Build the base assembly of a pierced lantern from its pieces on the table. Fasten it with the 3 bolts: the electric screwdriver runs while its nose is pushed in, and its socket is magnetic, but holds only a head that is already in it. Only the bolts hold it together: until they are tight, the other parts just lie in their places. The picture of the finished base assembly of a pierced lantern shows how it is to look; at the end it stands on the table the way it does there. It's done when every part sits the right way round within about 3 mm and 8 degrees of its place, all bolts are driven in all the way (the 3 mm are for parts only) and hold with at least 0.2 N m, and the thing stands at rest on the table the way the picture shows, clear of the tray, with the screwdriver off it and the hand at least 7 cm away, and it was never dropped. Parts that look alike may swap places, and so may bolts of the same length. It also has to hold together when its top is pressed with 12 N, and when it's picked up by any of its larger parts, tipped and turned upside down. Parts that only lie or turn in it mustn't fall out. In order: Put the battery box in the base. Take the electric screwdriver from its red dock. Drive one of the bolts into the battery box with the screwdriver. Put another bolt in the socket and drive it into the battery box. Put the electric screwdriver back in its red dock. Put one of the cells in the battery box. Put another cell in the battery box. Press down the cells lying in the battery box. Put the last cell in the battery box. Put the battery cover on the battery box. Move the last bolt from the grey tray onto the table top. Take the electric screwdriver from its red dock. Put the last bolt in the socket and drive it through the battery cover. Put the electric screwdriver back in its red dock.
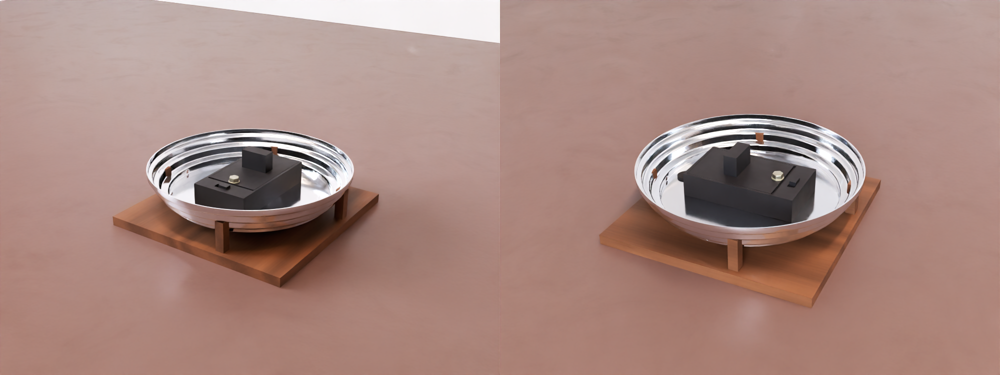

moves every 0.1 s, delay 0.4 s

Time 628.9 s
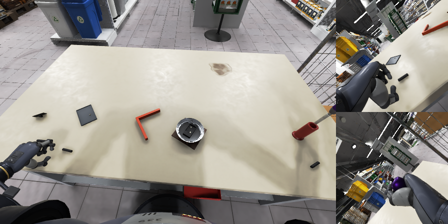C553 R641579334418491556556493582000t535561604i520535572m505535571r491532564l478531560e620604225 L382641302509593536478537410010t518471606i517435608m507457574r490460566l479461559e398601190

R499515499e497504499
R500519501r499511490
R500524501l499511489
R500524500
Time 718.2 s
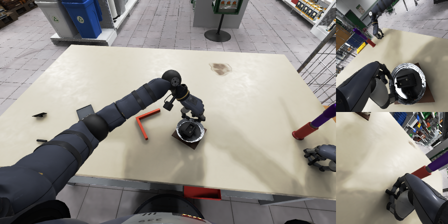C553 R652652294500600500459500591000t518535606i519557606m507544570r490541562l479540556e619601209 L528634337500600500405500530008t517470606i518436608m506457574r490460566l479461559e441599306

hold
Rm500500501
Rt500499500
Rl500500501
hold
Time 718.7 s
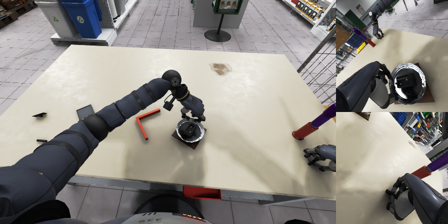C553 R652652294500600500459500591000t518535606i519557606m507544572r490540564l479539558e619601209 L528634337500600500405500530008t517470606i518436608m506457574r490460566l479461559e441599306

hold
Rt500500501i499502501
hold
hold
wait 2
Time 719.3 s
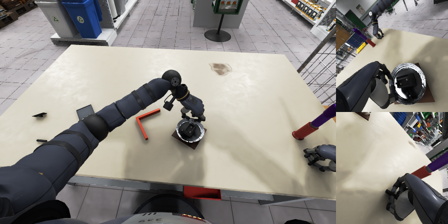C553 R652652294500600500459500591001t518534606i519557606m507544573r490540564l478539559e619601209 L528634337500600500405500530008t517470606i518436608m506457574r490460566l479461559e441599306

hold
hold
hold
Ri500501501
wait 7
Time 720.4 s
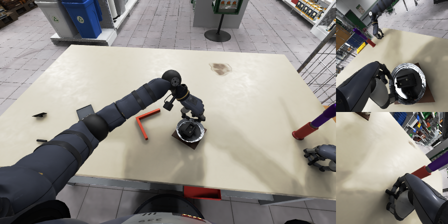C553 R652652294500600500459500591001t518535606i519558606m507544573r490540564l478539559e619601209 L528634337500600500405500530008t517470606i518436608m506457574r490460566l479461559e441599306

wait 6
R499501500
hold
R499500500
R499500499t500502500i500500501
Rt500504498i500498499m500500498r500500498l501500498
R500500500i500497499m500500497r500500497
R500500500m500500497l501501497
Rm500500497r500500497
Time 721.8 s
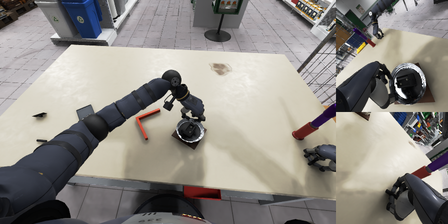C553 R651652294500600500459500591002t518534606i519558607m507544573r490540564l478539559e619601209 L528634337500600500405500530008t517470606i518436608m506457574r490460566l479461559e441599305

R500498500m500500497r500500497l500500498
R500496500t501502500m500500497l500500498
R500491501m500500497r500501498l500500498
R500486501i501497499r500501498l500501498 L500500500
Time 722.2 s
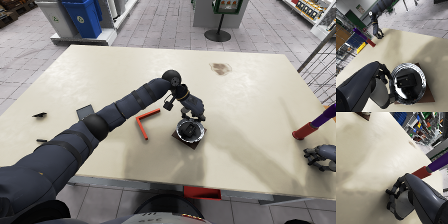C553 R651652293500600500459500591000t517536605i519558607m507544570r490540562l479540556e619601209 L528634337500600500405500530008t517470606i518436608m506457574r490460566l479461559e441599305

R500485500t500503499m500501498
R500489500r500501499l500501499
R500494500
Rr500501499
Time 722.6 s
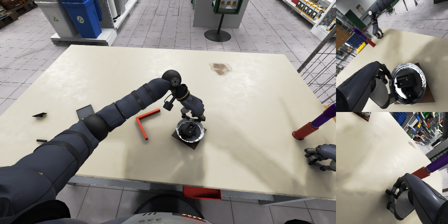C553 R651650294500600500459500591000t518536606i519557607m507544566r490540559l479540554e620601209 L528634337500600500405500530008t517470606i518436608m506457574r490460566l479461559e441599305

hold
hold
hold
hold
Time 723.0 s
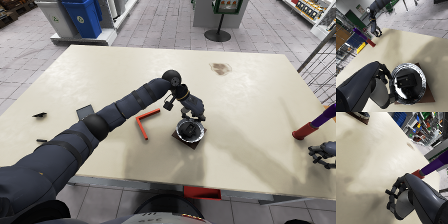C553 R651645294500600500459500591000t517536606i519557607m507545565r490542558l478541552e621599208 L528635337500600500405500530008t517470606i518436608m506457574r490460566l479461559e441599305

hold
hold
hold
hold
hold
hold
Rt501503499
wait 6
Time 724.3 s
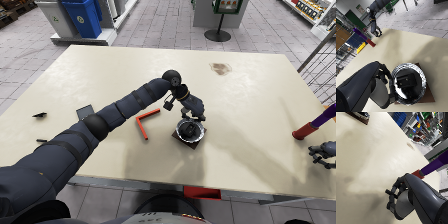C553 R651645294500600500459500591000t518536606i519557607m507545565r490542557l478541552e621599208 L528635337500600500405500530008t517470606i518436608m506457574r490460566l479461559e441599305

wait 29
Ri500497498
hold
hold
hold
hold
hold
